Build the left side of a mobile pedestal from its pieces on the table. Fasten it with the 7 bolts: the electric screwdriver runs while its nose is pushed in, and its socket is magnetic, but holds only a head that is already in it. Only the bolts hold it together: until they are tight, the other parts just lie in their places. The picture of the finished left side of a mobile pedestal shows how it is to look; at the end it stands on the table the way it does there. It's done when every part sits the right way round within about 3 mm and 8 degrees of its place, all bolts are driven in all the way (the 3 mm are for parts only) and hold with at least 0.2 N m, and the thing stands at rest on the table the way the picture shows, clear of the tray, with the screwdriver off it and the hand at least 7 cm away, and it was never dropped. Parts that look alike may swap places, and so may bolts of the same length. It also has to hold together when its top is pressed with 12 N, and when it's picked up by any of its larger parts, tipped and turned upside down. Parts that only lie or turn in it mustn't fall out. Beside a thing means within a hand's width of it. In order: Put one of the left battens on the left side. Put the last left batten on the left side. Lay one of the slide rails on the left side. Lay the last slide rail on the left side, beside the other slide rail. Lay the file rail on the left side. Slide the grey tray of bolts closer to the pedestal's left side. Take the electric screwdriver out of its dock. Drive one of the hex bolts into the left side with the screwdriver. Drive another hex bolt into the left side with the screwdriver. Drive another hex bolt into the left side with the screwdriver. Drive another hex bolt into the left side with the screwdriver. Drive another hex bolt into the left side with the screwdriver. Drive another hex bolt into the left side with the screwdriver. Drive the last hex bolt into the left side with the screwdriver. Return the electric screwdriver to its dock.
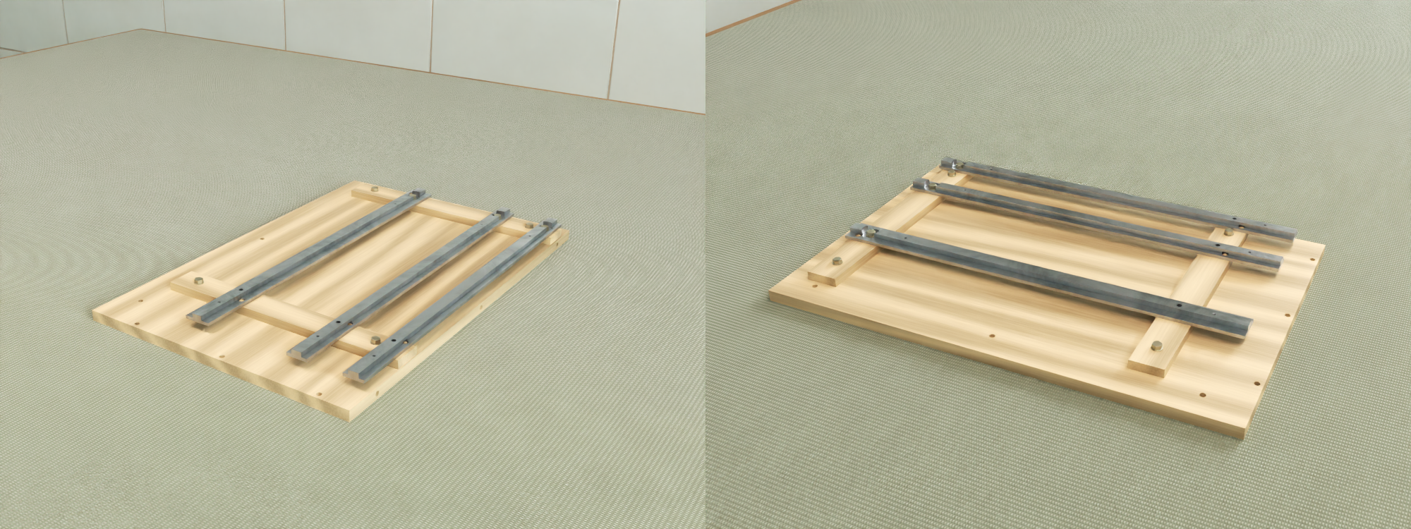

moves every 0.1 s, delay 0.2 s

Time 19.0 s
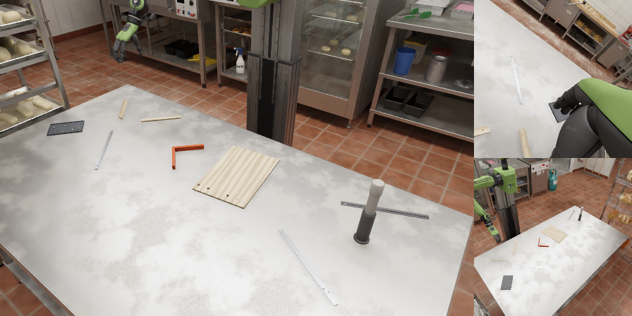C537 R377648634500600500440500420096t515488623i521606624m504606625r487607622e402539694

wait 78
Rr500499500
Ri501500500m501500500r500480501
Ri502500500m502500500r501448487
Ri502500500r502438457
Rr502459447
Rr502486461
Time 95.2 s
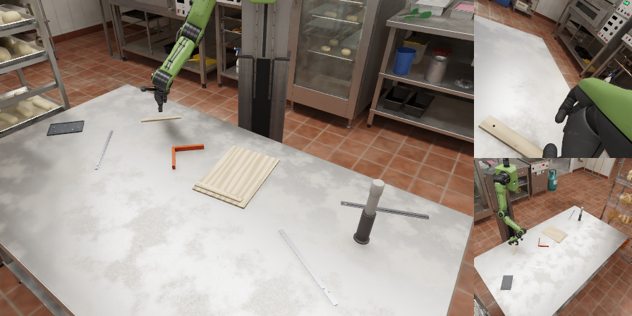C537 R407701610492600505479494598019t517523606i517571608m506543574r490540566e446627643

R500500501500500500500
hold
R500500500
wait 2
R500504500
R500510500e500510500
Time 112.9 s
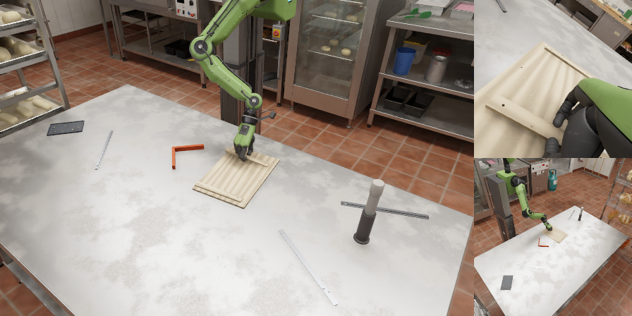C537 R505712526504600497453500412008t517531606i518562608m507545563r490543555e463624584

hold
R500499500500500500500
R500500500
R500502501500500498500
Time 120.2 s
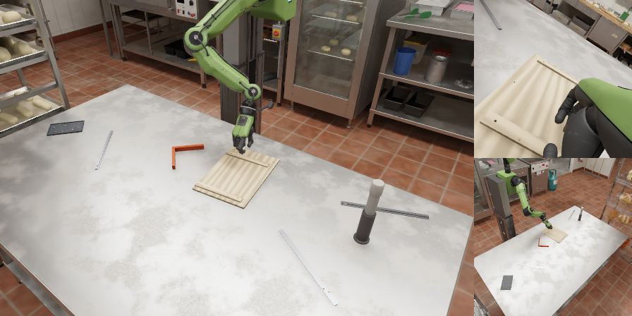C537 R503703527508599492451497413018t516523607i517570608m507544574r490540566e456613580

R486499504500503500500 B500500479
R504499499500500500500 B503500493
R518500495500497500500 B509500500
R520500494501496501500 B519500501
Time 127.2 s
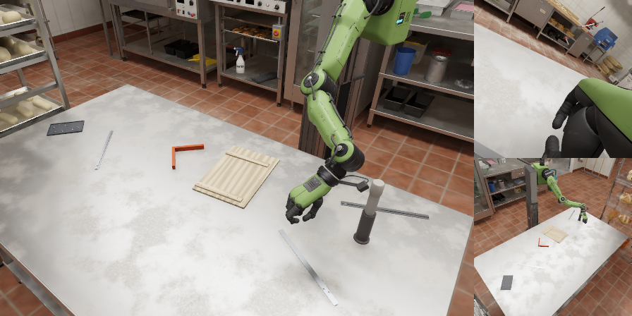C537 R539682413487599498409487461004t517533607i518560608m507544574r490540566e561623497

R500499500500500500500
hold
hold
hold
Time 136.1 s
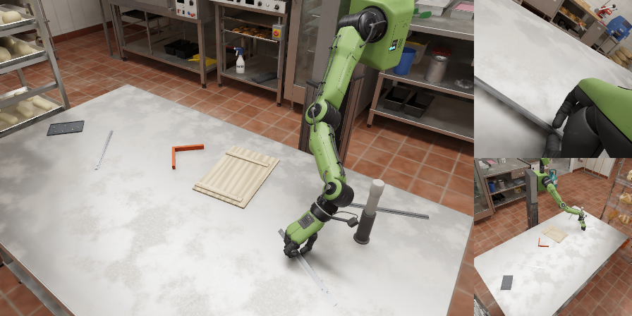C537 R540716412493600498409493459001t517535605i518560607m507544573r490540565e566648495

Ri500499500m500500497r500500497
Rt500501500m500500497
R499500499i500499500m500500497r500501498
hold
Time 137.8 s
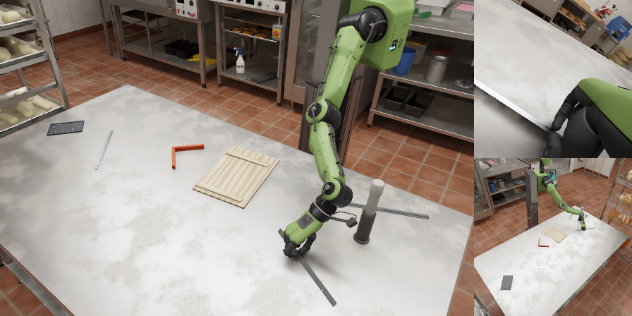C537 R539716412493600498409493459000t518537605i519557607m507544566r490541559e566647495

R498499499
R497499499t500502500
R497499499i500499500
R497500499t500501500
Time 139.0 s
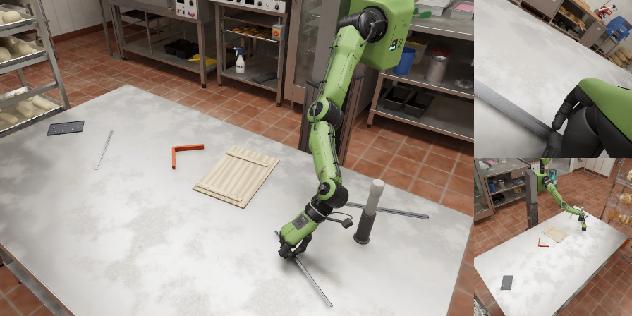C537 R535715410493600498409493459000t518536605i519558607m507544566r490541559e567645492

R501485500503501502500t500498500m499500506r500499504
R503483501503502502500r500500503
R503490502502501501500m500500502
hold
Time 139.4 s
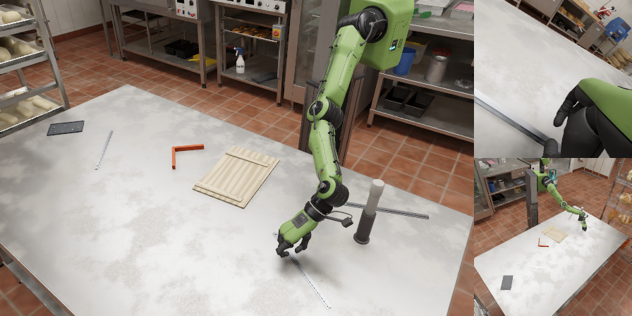C537 R535710410491600501409492459010t517529607i518564608m506543573r490540564e566644492

R500500500
hold
hold
hold
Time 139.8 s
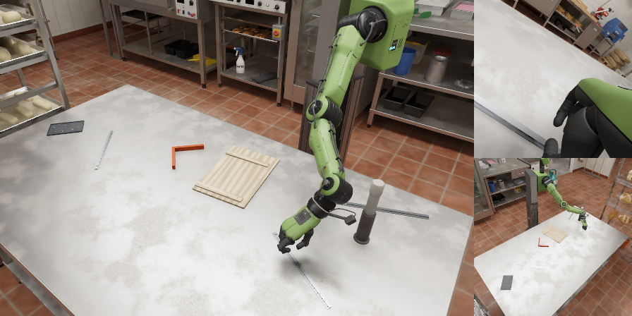C537 R535709410491600502409492460010t518529606i518565608m506543574r490540566e566643492

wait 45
R501497500
R501491500e500491500
R500485501e500485500
R500486501500500500500
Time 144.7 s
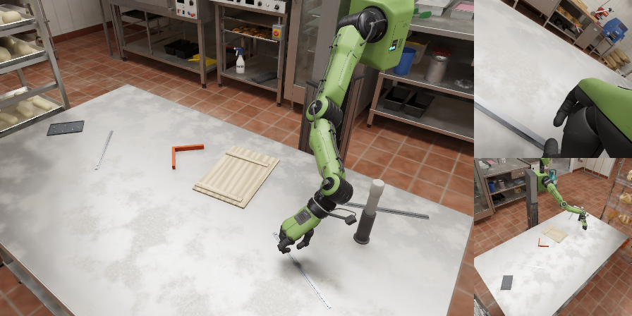C537 R535707410491600502409492460010t518529606i518565608m506543574r490540566e566642492

R500494501
hold
hold
hold
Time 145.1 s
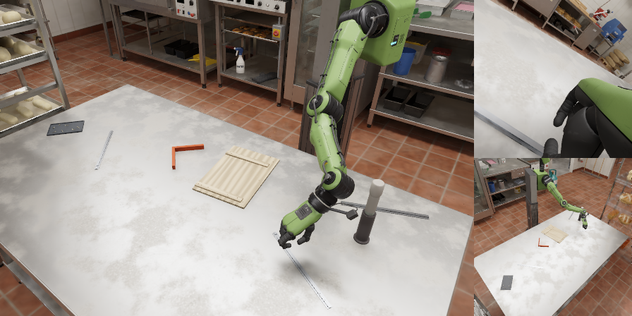C537 R535704410490600502409492460010t518529606i518565608m506543574r490540566e565639492

hold
hold
hold
hold
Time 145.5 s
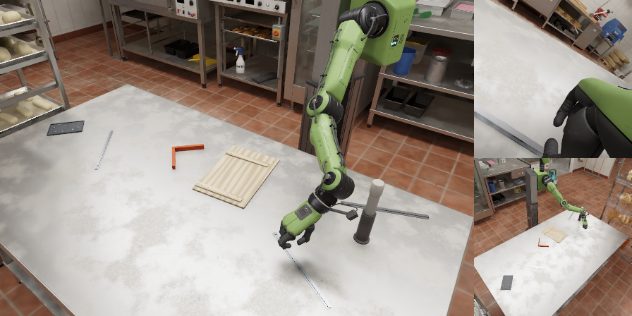C537 R535704410490600502409492460010t518529606i518565608m506543574r490540566e565639492

R499500501 B500500495
R492500504500502500500 B500500484
R481501507500504501500 B500500474
R477502508500504501500 B500500475
R490501503500501500500
R511498496500498499500
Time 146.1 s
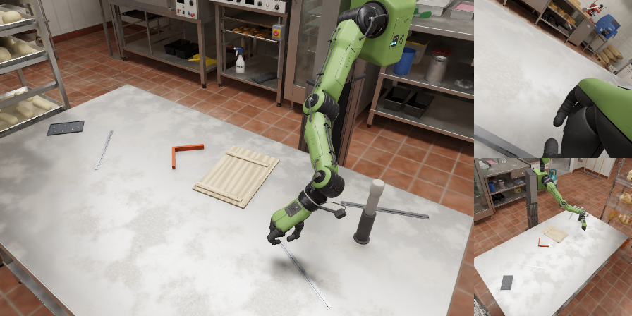C537 R521704417489599503406491468010t518529606i518565608m506543574r490540566e558638495

R522497492500496499500
R518497495500496499500
R508499498
hold
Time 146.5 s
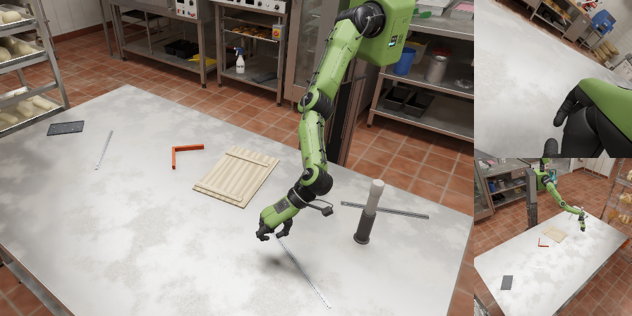C537 R523704416490599503406492466010t518529606i518565608m506543574r490540566e559639496

hold
hold
hold
hold
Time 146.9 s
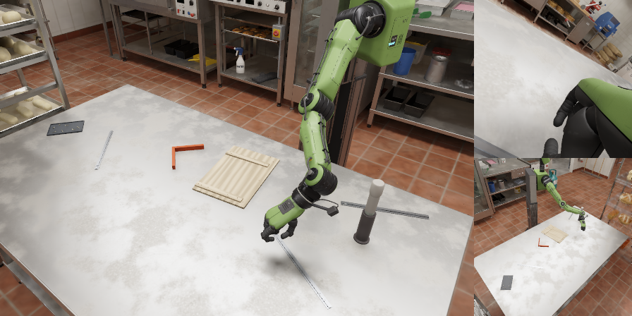C537 R524704416490599503407492465010t518529606i518565608m506543574r490540566e560639495

hold
hold
hold
hold
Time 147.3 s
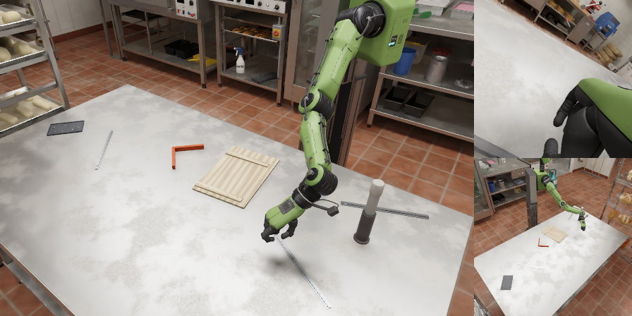C537 R524704416490599503407492465010t518529606i518565608m506543574r490540566e560639495

R501499500
R502495498
R504491495
R506487493
R508484491500499499500
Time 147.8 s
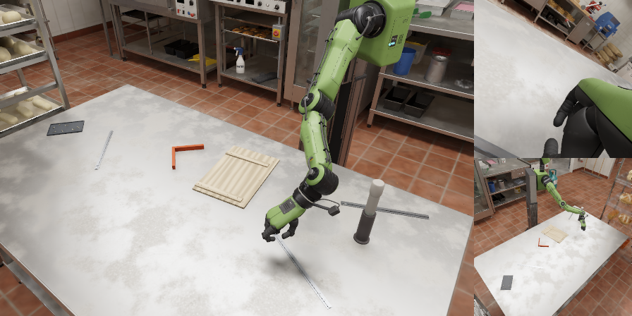C537 R525702415491600503407492465010t518529606i518565608m506543574r490540566e560639495

R510477487
R513470485500499498500
R514466484500498498500
R515463484499498498500
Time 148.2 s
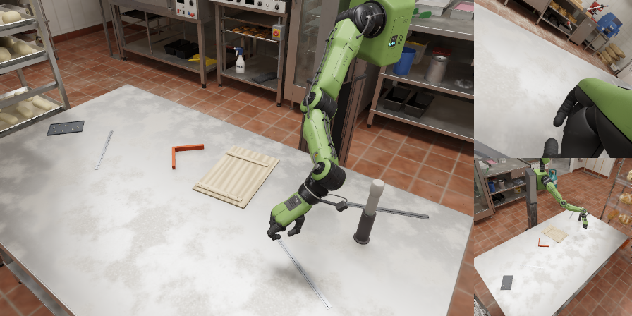C537 R529693410493600503407494464010t518529606i518565608m506543574r490540566e561636492

R516462485499498498500
R516462486499498497500
R515465488499498497500
R514469490499498498500
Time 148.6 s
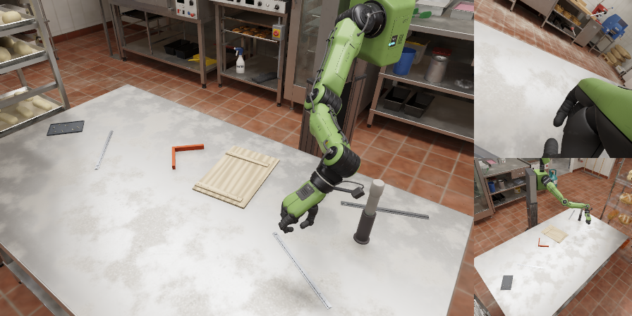C537 R536677403496600501408497461010t518529606i518565608m506543574r490540566e563631488

R510477492499498498500
R506485494
R502493497
hold
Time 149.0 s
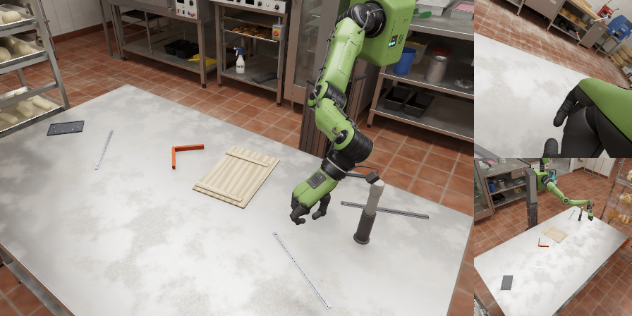C537 R540667400499600500409499459010t518529606i518565608m506543574r490540566e564627485

R500500500500500500500
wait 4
R500501500
R500506500e500507500
R501514500e500515500
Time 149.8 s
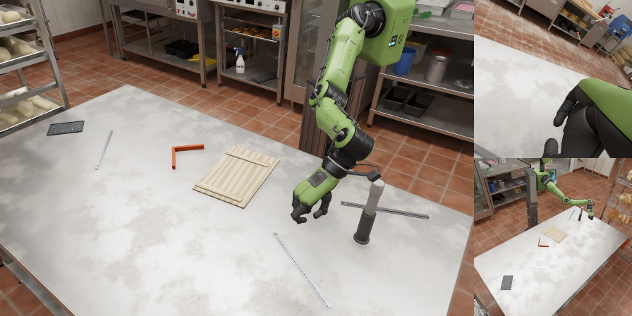C537 R540667399499600500409499459010t518529606i518565608m506543574r490540566e564627485

R501522500e500523500
R500527500e500528500
R500530500e500531500
R500528500e500531499
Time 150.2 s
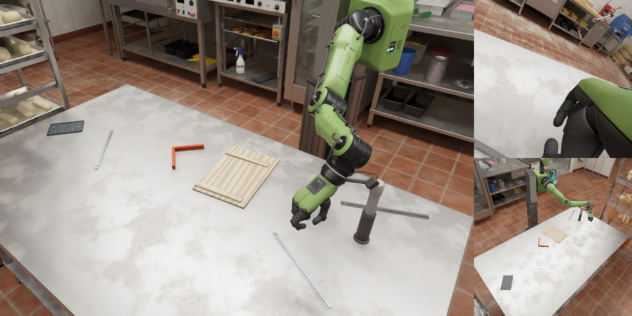C537 R540675399499600500409499459010t518529606i518565608m506543574r490540566e564635485

R500524500e499528499
R500517500e499523499
R500508500
hold
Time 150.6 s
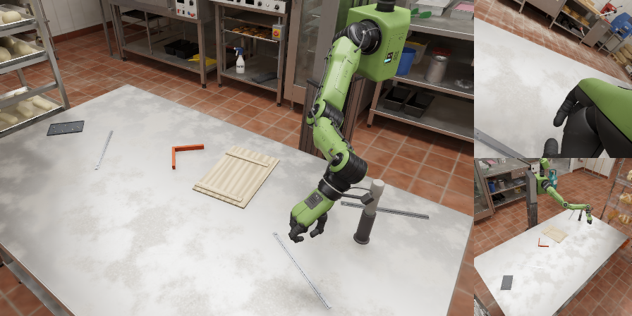C537 R540686399499600500409499459010t518529606i518565608m506543574r490540566e564645485

hold
hold
hold
hold
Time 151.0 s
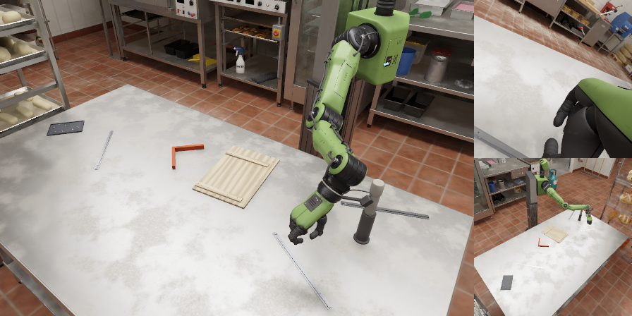C537 R540686400499600500409499459010t518529606i518565608m506543574r490540566e564646485

hold
R500503500e500506500
R500511500e500513500
R500519500e500521500
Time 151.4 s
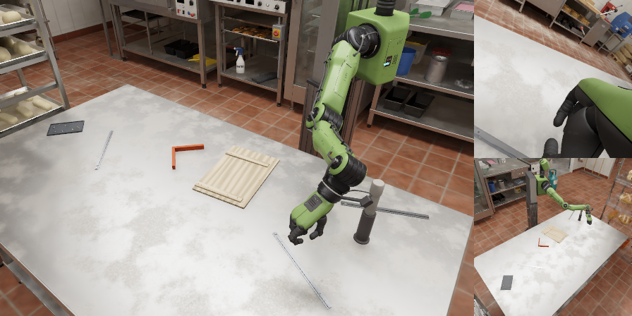C537 R540687400499600500409499459010t518529606i518565608m506543574r490540566e564646485

R500525500e500526500
R501528500e500530500
R501528500e500531499
R500526500e500530499
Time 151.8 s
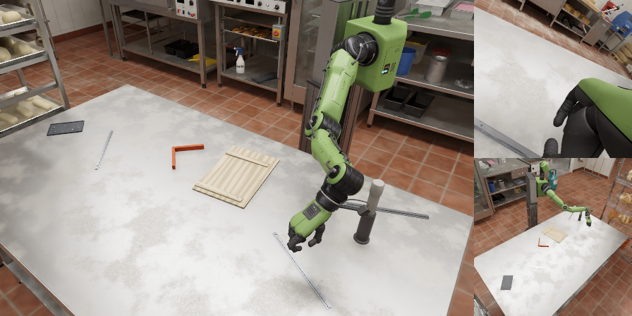C537 R540697400499600500409499459010t518529606i518565608m506543574r490540566e564656485

R500522500e499526499
R500514500e499519499
hold
hold
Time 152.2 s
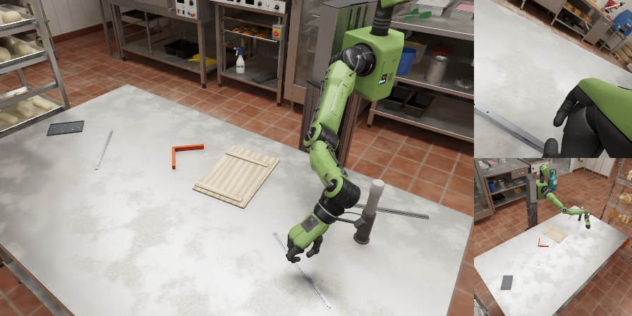C537 R540706400499600500409499459010t518529606i518565608m506543574r490540566e564666485

R500499500
hold
hold
hold
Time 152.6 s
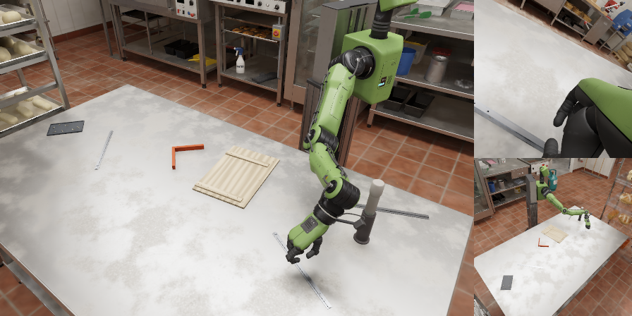C537 R540706399499600500409499459010t518529606i518565608m506543574r490540566e564666485

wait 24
R499503500
R497508500
R498514500
R500518500
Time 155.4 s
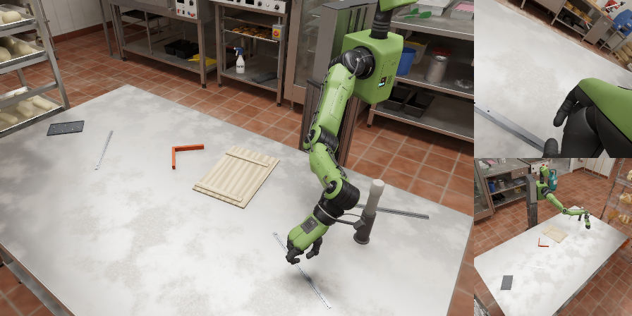C537 R540707399499600500409499459010t518529606i518565608m506543574r490540566e564666485

R501517500500499500500
R500514500
R500511500
R501510500499500500500
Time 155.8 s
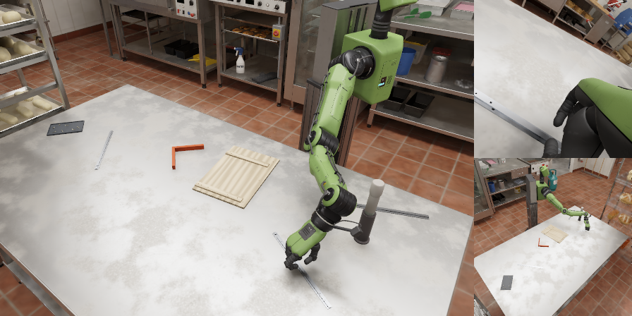C537 R540714399499600500409499458010t518529606i518565608m506543574r490540566e565668485

R501507500
R501503500500500500500
hold
hold
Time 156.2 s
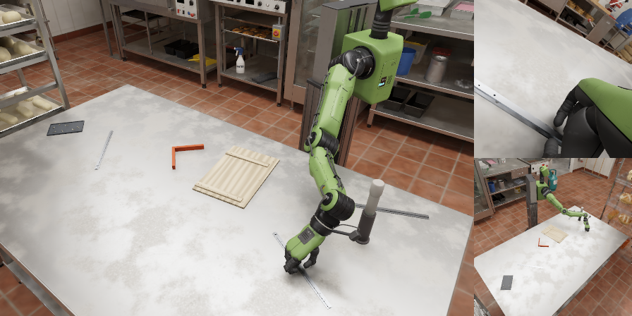C537 R540717399499600498409499458010t517529606i518564607m506543574r490540566e566669486

Ri500501501
hold
hold
R501503500t500500501
hold
hold
hold
Rt500499501
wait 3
Ri499500501
R501504500
hold
Rt500498500
hold
hold
Ri499501501
Rt500504501i500496501
hold
Rt500504500i500495500
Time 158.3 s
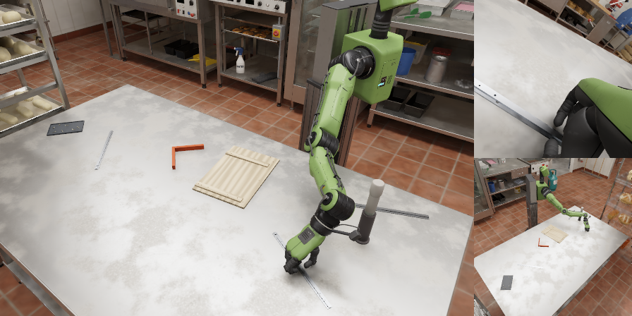C537 R540716399500600498409499458010t517529606i518564608m506543574r490540566e566669486

Rt501503500i501495500
hold
Rt500502500
Rt500501500i499500500
